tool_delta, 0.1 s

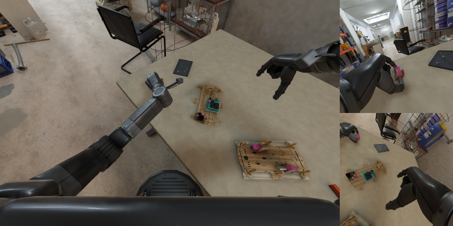R 329 330 320, 0 100 0, -17 0 98, 63, tips 15 -6 124, 15 100 125, 6 43 74, -10 40 66, -21 39 59. L -65 547 547, 7 80 59, 56 46 -69, 38, tips 14 -11 125, 15 -82 125, 6 -45 63, -10 -43 56, -22 -42 51. Base. Head 0 55. Camera 587, 0 85 53, 100 0 0

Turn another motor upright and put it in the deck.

R500500500500500500501t500499500i500500500m500500500r500500500l500500500 L498502503498508476485t502482498i502518498m500500501r500500500l500500500 B500500500
